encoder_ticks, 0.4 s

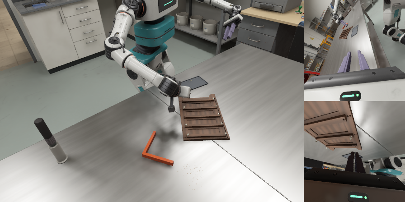R joints 59 65 -75 64 -50 86 67, 432 -361 68, -12 72 -68, -98 -20 -3, 6. L joints 31 70 -45 81 -37 73 -141, 439 282 124, 10 -91 -41, -77 19 -61, 27. Torso joints 344. Base. Camera 798 -1084 703, -48 61 -64, 82 56 -8
2720,2790,1195,2774,1480,3031,2808,6,2397,2843,1531,2974,1632,2874,442,27,344,0,0,2048

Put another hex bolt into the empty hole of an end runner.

2688,2737,1198,2655,1514,3068,2726,0,2397,2843,1531,2974,1631,2874,442,27,344,0,0,2048
